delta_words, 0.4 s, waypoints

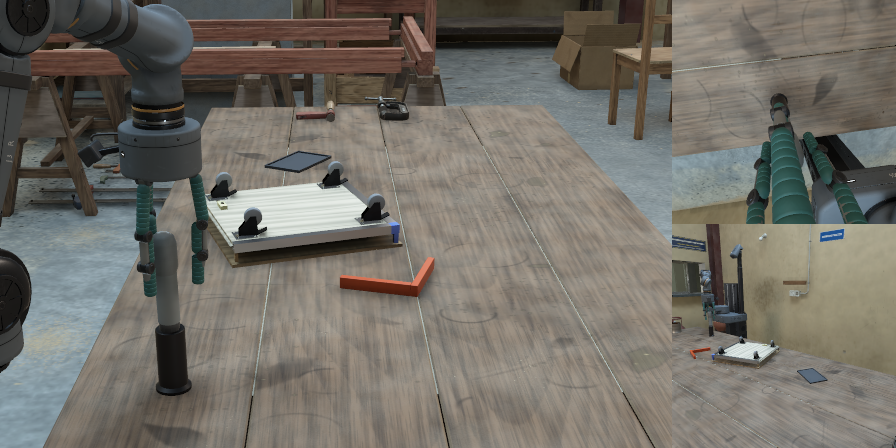R -220 485 1199, -1 100 0, 60 1 -80, 62. Base. Camera 649, 0 33 94, 100 1 0

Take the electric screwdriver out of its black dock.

R right 0 tipaway 0 close 43
